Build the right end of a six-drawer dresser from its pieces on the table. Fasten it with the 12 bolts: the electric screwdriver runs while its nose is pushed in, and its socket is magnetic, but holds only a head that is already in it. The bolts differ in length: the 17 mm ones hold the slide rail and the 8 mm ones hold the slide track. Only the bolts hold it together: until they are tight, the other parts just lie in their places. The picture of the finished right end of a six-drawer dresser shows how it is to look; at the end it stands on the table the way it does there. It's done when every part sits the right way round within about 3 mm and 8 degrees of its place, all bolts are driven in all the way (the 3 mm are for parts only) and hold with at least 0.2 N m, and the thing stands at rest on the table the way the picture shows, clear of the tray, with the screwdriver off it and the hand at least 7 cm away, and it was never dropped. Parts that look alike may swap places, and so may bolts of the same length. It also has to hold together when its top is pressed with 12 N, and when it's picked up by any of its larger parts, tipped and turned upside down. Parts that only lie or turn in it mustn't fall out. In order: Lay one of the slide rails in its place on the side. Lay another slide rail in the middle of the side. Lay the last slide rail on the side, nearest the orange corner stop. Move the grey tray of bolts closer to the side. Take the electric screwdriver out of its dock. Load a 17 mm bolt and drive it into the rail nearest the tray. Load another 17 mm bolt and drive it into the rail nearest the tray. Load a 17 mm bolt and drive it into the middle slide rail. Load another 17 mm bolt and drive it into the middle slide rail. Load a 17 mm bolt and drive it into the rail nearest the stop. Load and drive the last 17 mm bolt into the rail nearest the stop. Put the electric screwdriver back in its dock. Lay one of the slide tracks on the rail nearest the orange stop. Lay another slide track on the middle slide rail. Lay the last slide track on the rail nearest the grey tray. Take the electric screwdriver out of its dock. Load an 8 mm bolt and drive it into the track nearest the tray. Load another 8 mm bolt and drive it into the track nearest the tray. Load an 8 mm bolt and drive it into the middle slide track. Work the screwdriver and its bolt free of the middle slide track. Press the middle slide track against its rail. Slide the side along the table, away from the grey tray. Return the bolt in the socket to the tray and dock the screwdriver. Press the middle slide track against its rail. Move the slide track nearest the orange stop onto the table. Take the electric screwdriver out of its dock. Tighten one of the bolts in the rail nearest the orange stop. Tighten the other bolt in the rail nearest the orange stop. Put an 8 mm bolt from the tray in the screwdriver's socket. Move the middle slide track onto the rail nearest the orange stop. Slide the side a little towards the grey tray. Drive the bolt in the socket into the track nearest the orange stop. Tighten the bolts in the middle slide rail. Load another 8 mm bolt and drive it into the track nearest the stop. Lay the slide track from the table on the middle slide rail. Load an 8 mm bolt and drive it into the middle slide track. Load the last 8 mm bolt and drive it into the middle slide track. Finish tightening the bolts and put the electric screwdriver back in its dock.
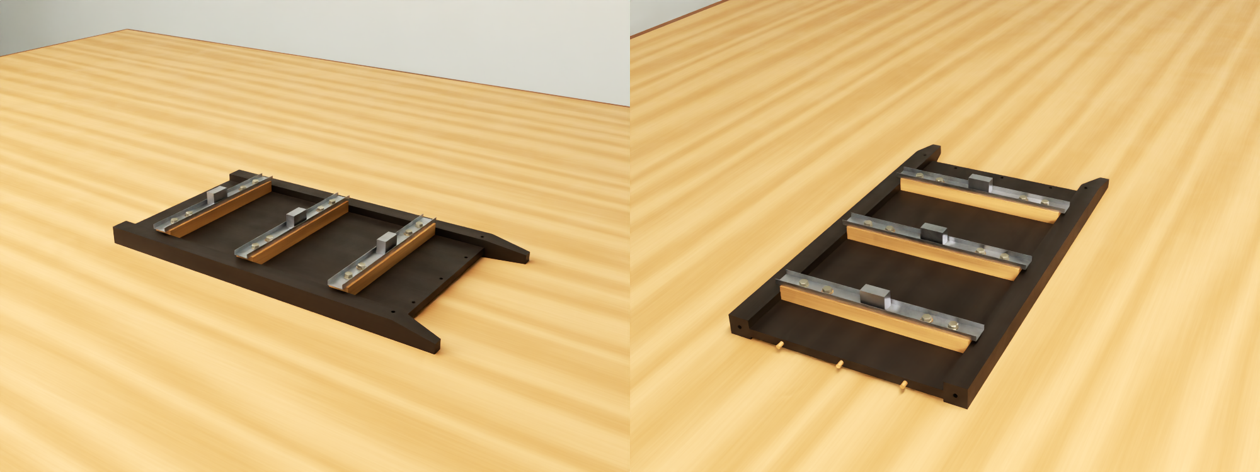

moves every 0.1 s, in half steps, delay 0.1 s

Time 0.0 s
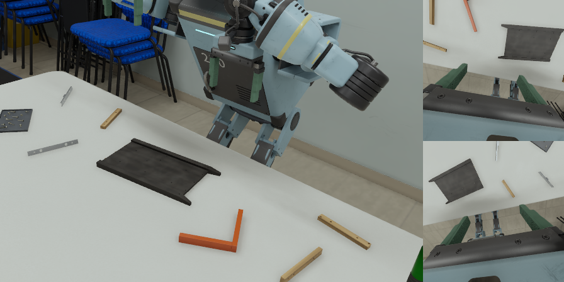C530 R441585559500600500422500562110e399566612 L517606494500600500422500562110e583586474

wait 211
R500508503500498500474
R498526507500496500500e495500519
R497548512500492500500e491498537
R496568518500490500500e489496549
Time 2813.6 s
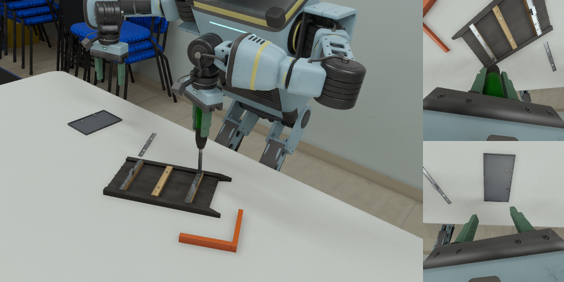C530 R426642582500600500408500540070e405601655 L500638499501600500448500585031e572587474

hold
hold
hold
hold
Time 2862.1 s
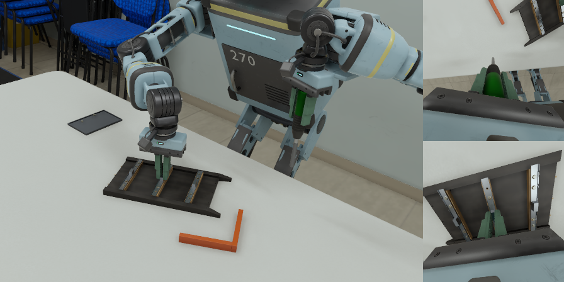C530 R476669491501600499402501521007e450613564 L556613478501600500447500585031e629580470

hold
R500502500500504500500
R497502500500506500500
R500502500
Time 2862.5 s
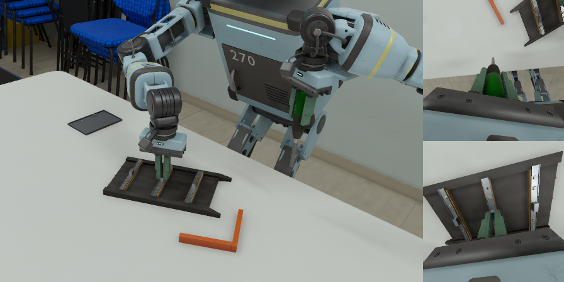C530 R477669491501600499402501521007e450613564 L556613478501600500447500585031e629580470

hold
R497502500500496500500
R497502500500494500500
R499502498
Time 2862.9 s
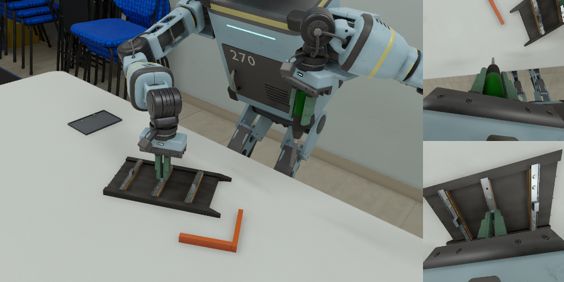C530 R477669491501600499402501521007e450613564 L556613478501600500447500585031e629580470

R500502497
R499502498500504500500
R497500500500506500500
R500500500
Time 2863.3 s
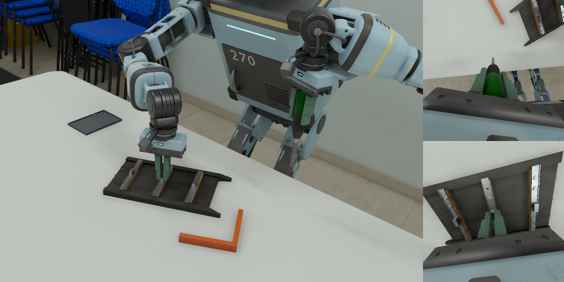C530 R477669491501600500402501521007e450613563 L556613478501600500447500585031e629580470

R502500499
R500500500498498501500
R500502500
R500502500500498500500
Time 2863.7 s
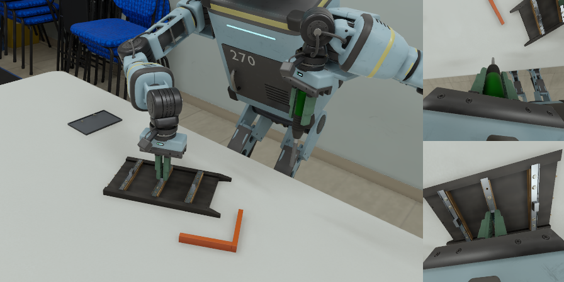C530 R477669491501600499402501522007e450613563 L556613478501600500447500585031e629580470

hold
hold
hold
hold
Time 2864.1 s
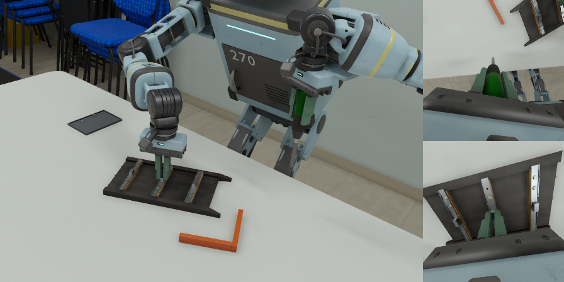C530 R477669491501600499402501521007e450613563 L556613478501600500447500585031e629580470

hold
hold
hold
hold
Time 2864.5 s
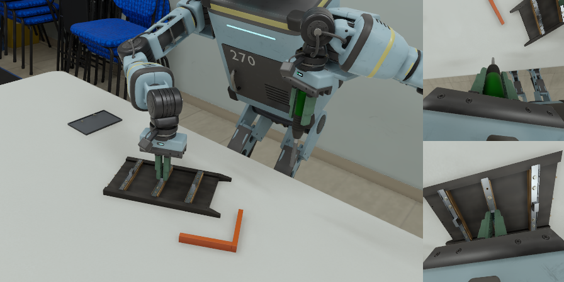C530 R477669491501600499402501521007e450613563 L556613478501600500447500585031e629580470

hold
hold
hold
hold
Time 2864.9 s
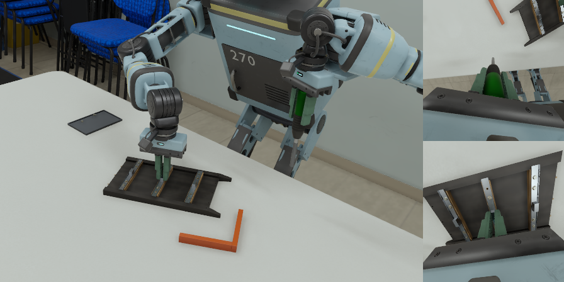C530 R477669491501600499402501521007e450613563 L556613478501600500447500585031e629580470

hold
hold
hold
hold
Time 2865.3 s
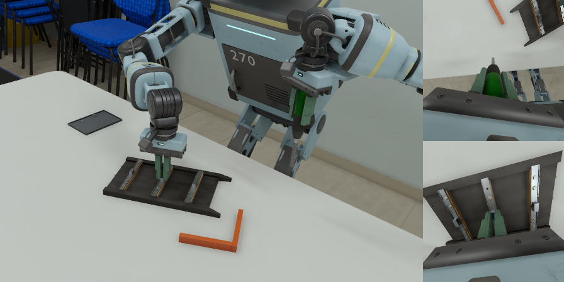C530 R477669491501600499402501521007e450613563 L556613478501600500447500585031e629580470

hold
hold
hold
hold
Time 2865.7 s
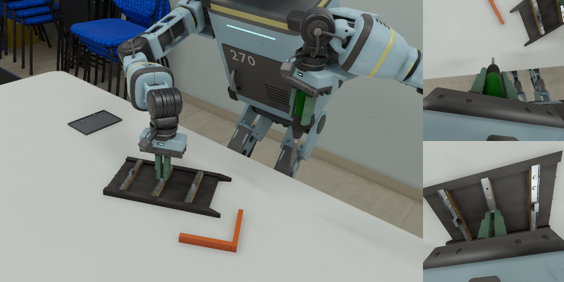C530 R477669491501600499402501521007e450613563 L556613478501600500447500585031e629580470

R500502500500500500515
hold
hold
hold
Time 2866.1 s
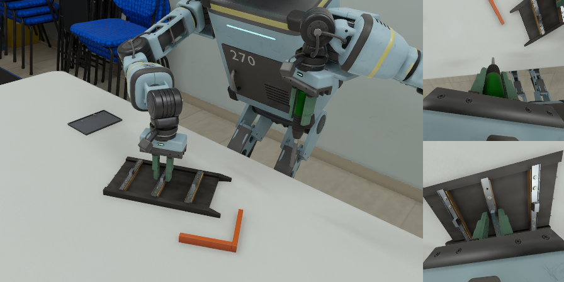C530 R477669491501600499402501521022e450613563 L556613478501600500447500585031e629580470

hold
hold
R500494500
R500476500
R499458498
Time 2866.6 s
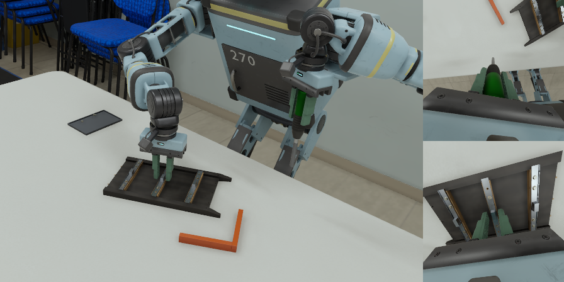C530 R477668491501600499402501521022e450613563 L556613478501600500447500585031e629580470

R499450498
R499456498
R499474498
hold
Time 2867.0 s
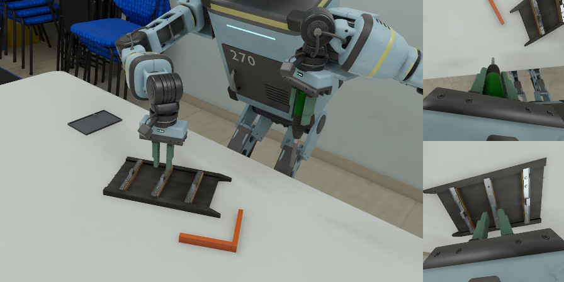C530 R476659490501600499402501521022e449609563 L556613478501600500447500585031e629580470

hold
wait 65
R501494502
R500476503e497498502
R491464515500502500487
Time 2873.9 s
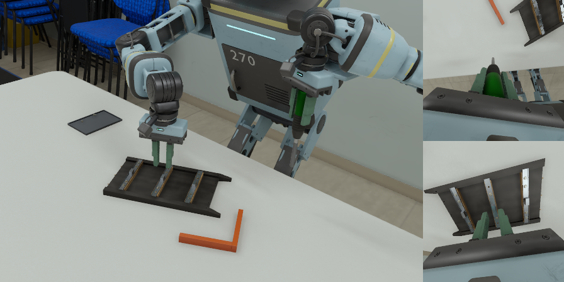C530 R476658490501600499402501521022e449608562 L556613478501600500447500585031e629580470

R473472544
R454486571500504500500
R444498584502506499500
R444504587502508499500
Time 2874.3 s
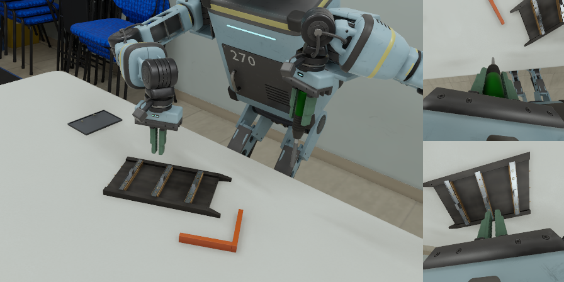C530 R471653499500600499403500523008e441608569 L556613477500600500447500585031e629580470

R446504587
R448502586502506499500
R446504587502506499500
R445506589503506500500
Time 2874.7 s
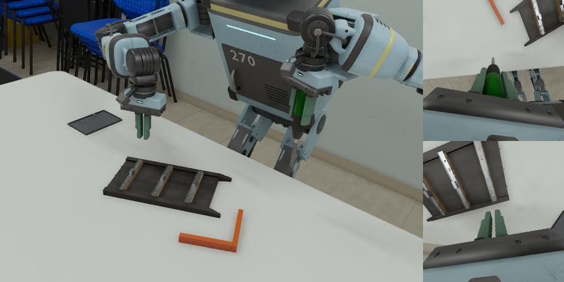C530 R459653517501600499404501527008e428610587 L556613478500600500447500585031e629580470

R446506593501506502500
R447506595500506500500
R446506593502506499500
R445506589503506500500
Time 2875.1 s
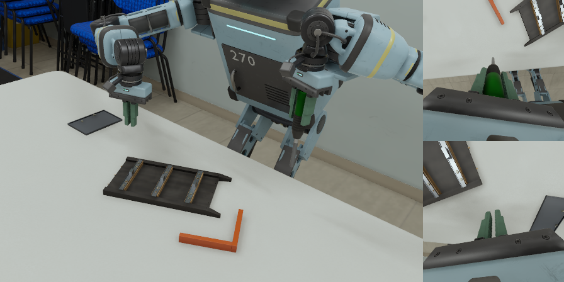C530 R448654537500600499405501532008e420610608 L556613478500600500447500585031e629580470

R445502586503508500500
R444502587502506499500
R444502581500506500500
R449504575500506500500
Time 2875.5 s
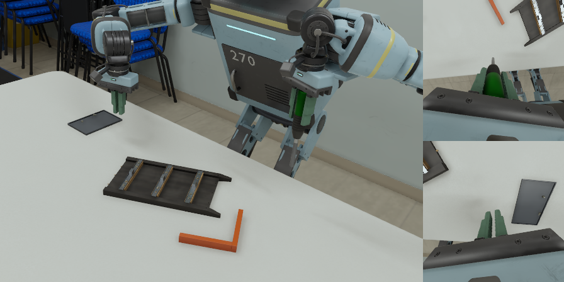C530 R436655556501600500407501536008e417607630 L556613478500600500447500585031e629580470

R461504558
R475502542503502500500
R489500521
R496500505500502500500
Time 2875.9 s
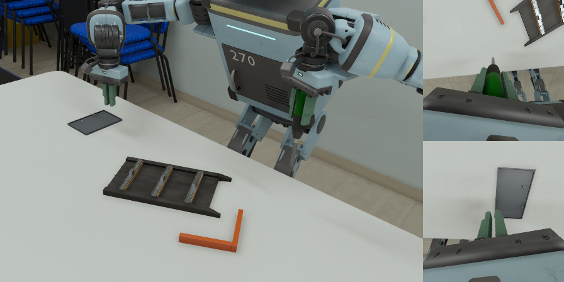C530 R427656569501600500408500539008e418603645 L556613478501600500447500585031e629580470

hold
hold
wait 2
B500497500
B501490500
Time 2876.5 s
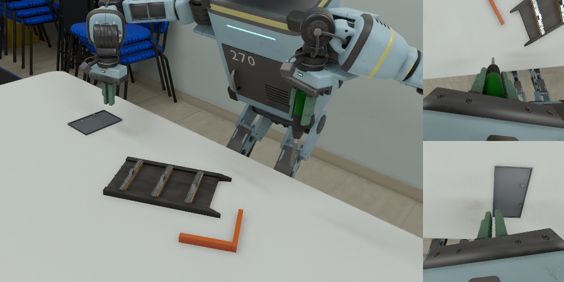C530 R427656569501600500408500540008e419602646 L556613478501600500447500585031e629580470

B501482500
R495502504 B502476501
B502473501
B502474501
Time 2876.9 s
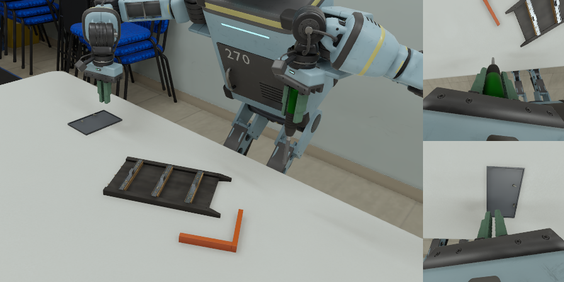C530 R421656573500600500408500540008e413602649 L550613481500600500447500585031e624580474

B501480500
B500488500
hold
hold
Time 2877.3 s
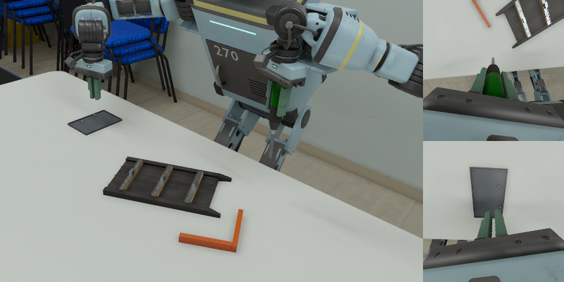C530 R414656578501600500408501540008e406602655 L543613487501600500447501585031e616580480

hold
hold
hold
hold
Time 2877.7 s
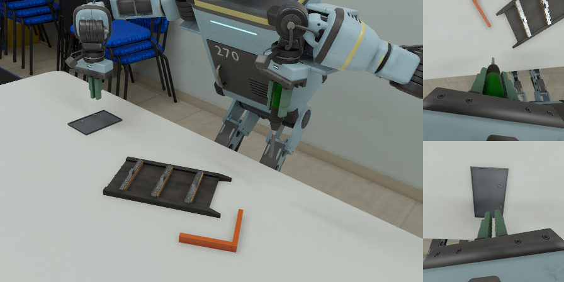C530 R414656578500600500408500540008e406602655 L543613486500600500447500585031e617580480

hold
hold
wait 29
R499500498500508500500
R494500499500526500500
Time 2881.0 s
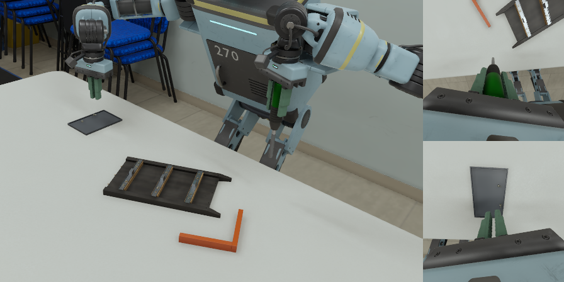C530 R414656578501600500408500540008e406602655 L543613487501600500447500585031e617580480

R490502497500548500500
R486506495500572500500
R485510494500588500500
R481508492500594500500
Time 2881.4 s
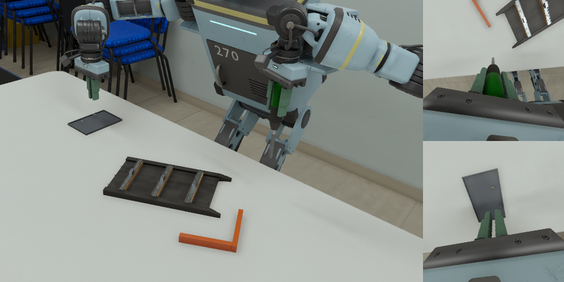C530 R412656577501600500427500568008e406603654 L543613487501600500447500585031e617580480

R480506490500598500500
R479508493500600500500
R481508495500598500500
R481508492500598500500e499502493
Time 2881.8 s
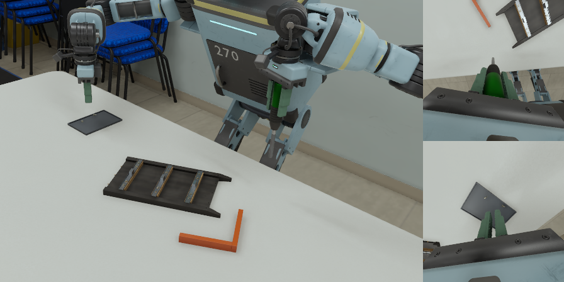C530 R408658576501600500490500600008e406605653 L543613487501600500447500585031e617580480

R483512491500598500500
R484520492498592501500
R486532495500576500500
R492540499500542500500
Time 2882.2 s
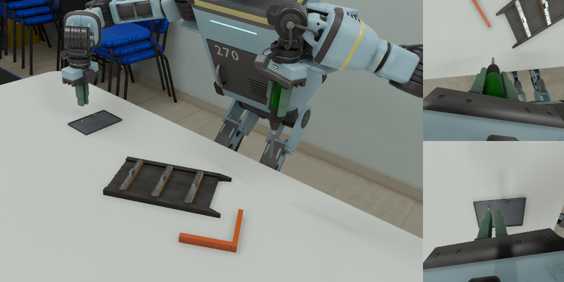C530 R404661574501600500558500582008e406607651 L543613487501600500447500585031e617580480

R497538500500514500500
R500522500
hold
hold
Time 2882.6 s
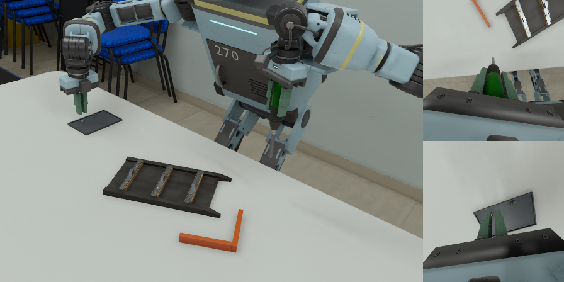C530 R403668574501600500572499569008e407610651 L543613487501600500447500585031e617580480

hold
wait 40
R501504494500508500507
R500510487501522502500
R502516483501532502500
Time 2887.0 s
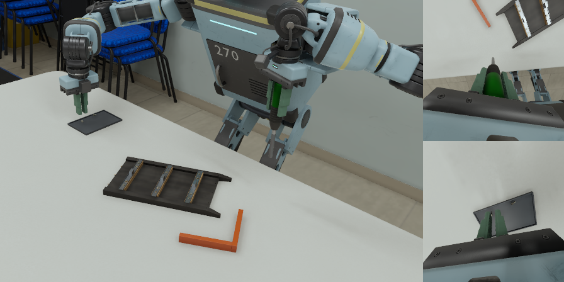C530 R403668573501600500573499568015e407610650 L543613487501600500447500585031e617580480

R505522484500532500500
R506522488500524500500
R504520495500512500500
R502516499
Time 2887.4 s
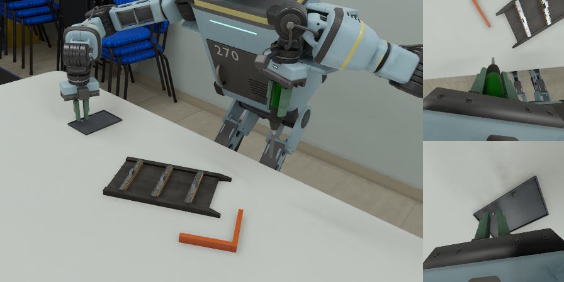C530 R404672570501600501586499551015e407613647 L543613487501600500447500585031e617580480

hold
hold
R500500500498500501485
hold
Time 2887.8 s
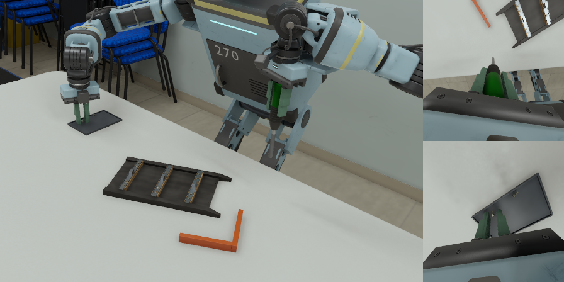C530 R404675570501600501587499549015e407614646 L543613487501600500447500585031e617580480

R501500502500500500500
hold
hold
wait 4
R502498496
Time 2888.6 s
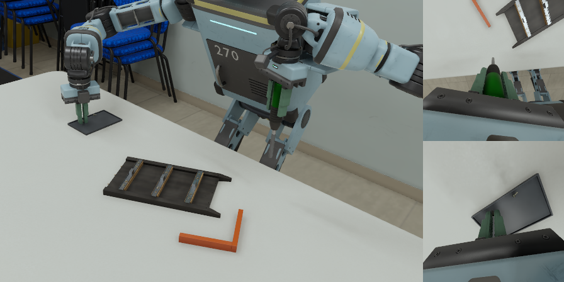C530 R405675570500600500587500549006e408614647 L543613487501600500447500585031e617580480

R504498492
R506498488
R504502489500500500514
R502502493500500500509
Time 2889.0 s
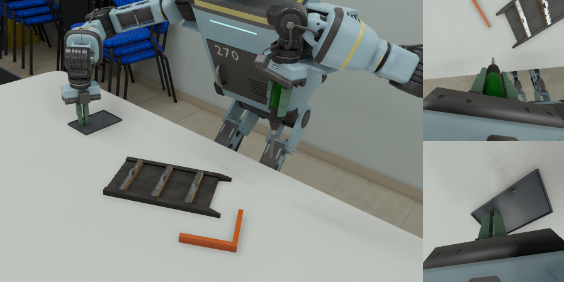C530 R405674568500600500587500549007e407614645 L543613487501600500447500585031e617580480

hold
hold
hold
hold
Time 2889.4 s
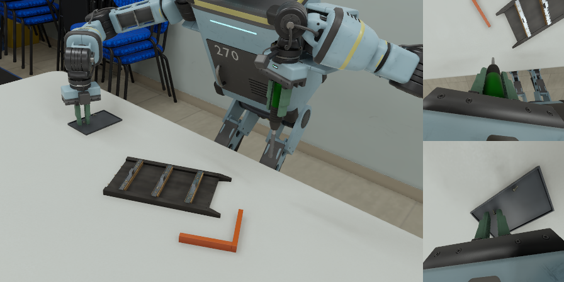C530 R406675567500600500587500549015e408615644 L543613487501600500447500585031e617580480

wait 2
R500498500500500500494
R500486503
R496472505
R494466512
R491470517
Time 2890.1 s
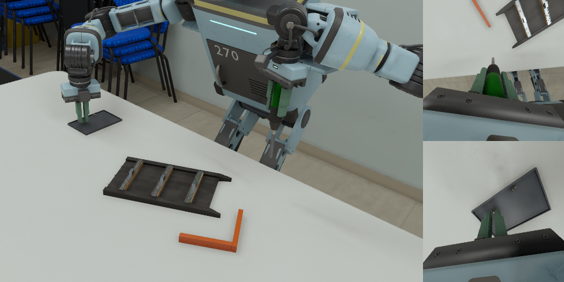C530 R405672568500600500587500549008e407614645 L543613487501600500447500585031e617580480

R491482515
hold
hold
hold
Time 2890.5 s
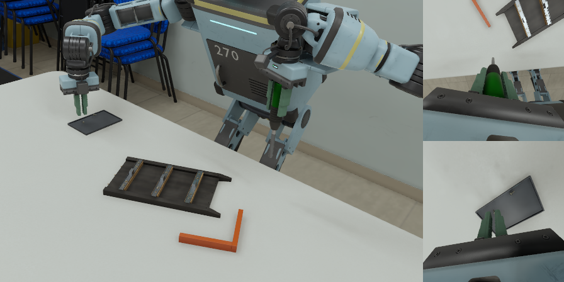C530 R404667571500600500587500549008e407611648 L543613487501600500447500585031e617580480

hold
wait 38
R498492501500492500500
R498482501500482500500
R498482501500476500500
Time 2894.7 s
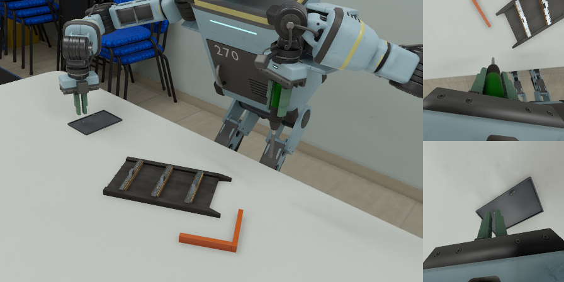C530 R404666571500600500585500553008e407611648 L543613487501600500447500585031e617580480

R497494502500472500500
R497508502500478500500
R498520501
R500520500
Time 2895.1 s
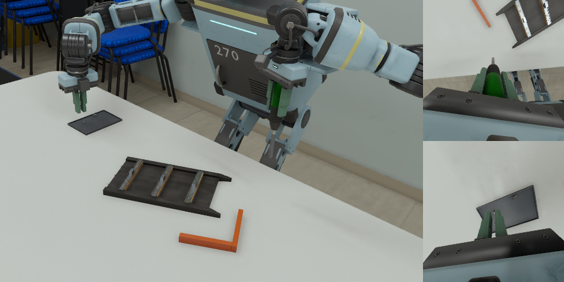C530 R403666571500600500575500566008e406610648 L543613487501600500447500585031e617580480

hold
hold
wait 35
R500502500
R499508498
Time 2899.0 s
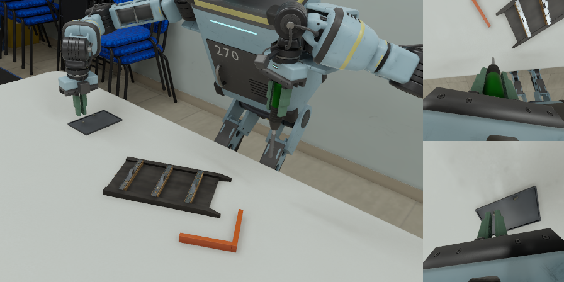C530 R403668571500600500575500566008e407611648 L543613487501600500447500585031e617580480

R499512498
R500512500
R500512500
R500512500
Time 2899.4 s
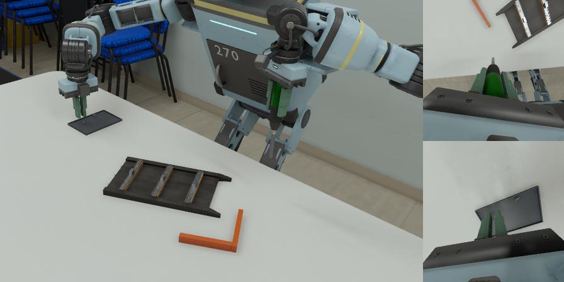C530 R403670571500600500575500566008e407612648 L543613487501600500447500585031e617580480

R500512500e499496498
R500510500
R500508500
R501510502
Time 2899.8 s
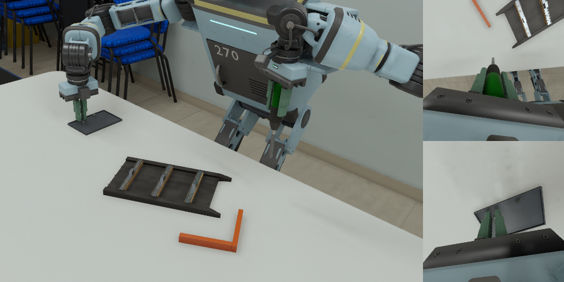C530 R403672571500600500575500566008e407612647 L543613487501600500447500585031e617580480

R501508502
R500506500
R500506500
hold
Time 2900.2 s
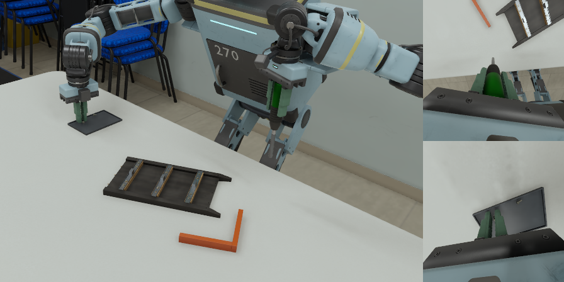C530 R403674571500600500575500566008e407612648 L543613487501600500447500585031e617580480

R498504501
R498506501
R500500500
hold
hold
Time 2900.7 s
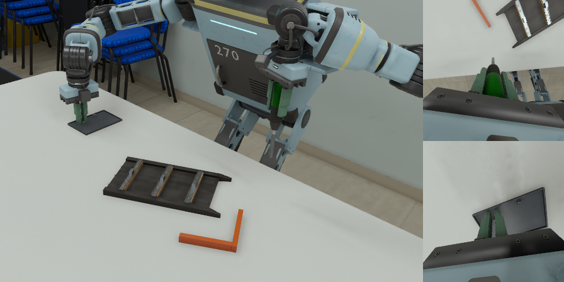C530 R403675571500600500575500566008e407612648 L543613487501600500447500585031e617580480

hold
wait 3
R500500500500500500492
hold
hold
